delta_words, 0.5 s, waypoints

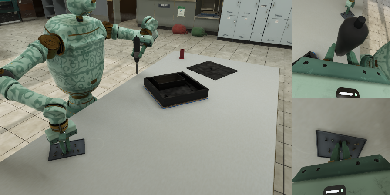R -345 630 644, 0 100 0, -76 0 -65, 9. L -54 358 1094, -36 67 -65, -87 0 49, 35. Base. Camera 1407, 0 50 87, 100 0 0

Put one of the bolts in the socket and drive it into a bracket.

R down 3 open 1 L up 1 tipaway 0 close 35 B500500500
